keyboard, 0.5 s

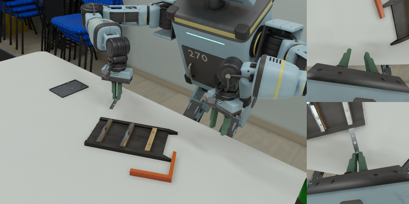R -97 625 1110, 0 100 0, -98 0 19, 7. L 262 584 871, 1 100 0, -60 0 80, 40. Base. Camera 1461, 4 50 87, 100 -8 0

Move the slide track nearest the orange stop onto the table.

R> a39 f26 w50 x1
